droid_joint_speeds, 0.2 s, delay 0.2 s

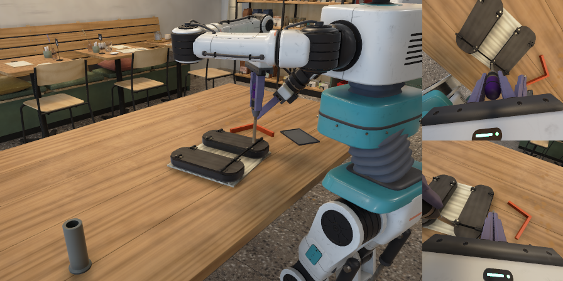R joints 74 23 -99 120 28 -70 -104, 451 47 128, 57 36 -74, 54 -84 0, 2. L joints 88 40 -84 121 91 -96 -28, 366 137 205, 0 1 -100, 94 -34 0, 32. Torso joints 376. Base. Camera -483 880 565, 76 -51 -40, -55 -83 0

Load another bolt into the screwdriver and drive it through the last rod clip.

[-0.35, -0.07, -0.11, -0.40, -0.96, 0.71, 0.13, 1.00, 0.00, 0.00, 0.00, 0.00, 0.00, 0.00, 0.00, 1.00, 0.000, 0.000, 0.000, 0.00]
